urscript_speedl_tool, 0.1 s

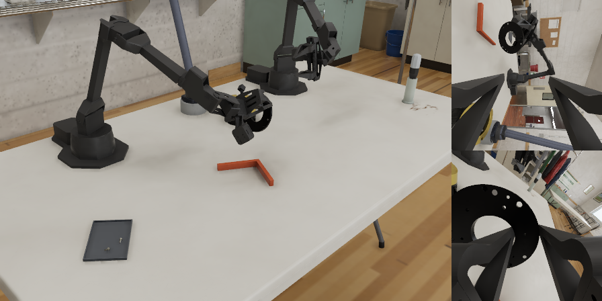R 128 523 1323, 75 30 59, 63 -61 -48, 32. L 244 468 1566, -73 8 -68, -13 -99 2, 60. Camera 703, 1 45 89, 100 -2 0

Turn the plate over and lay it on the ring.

speedl(in_tool([0.120, -0.027, 0.192, -0.10, 0.42, 0.80]), a=5) # right
rq_move(149) # right
speedl(in_tool([-0.073, 0.001, 0.068, -0.22, 0.12, -0.25]), a=5) # left
rq_move(23) # left
